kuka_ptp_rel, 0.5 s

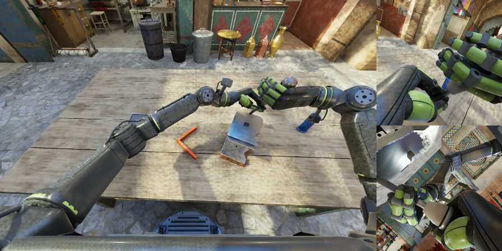R joints 21 53 3 104 126 -67 -153, 488 -252 296, 83 56 3, -55 81 -20, 0, tips 15 42 123, 21 49 124, 6 44 122, -12 47 122, -27 48 109. L joints 63 -3 -64 68 99 -33 19, 471 -276 213, -45 -78 -43, -79 57 -21, 0, tips 17 -45 123, 23 -51 125, 7 -48 123, -10 -43 56, -22 -42 51. Torso joints 357. Base. Head 0 50. Camera 99 -5 561, 64 0 -77, 0 -100 0

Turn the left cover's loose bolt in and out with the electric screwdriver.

; hold
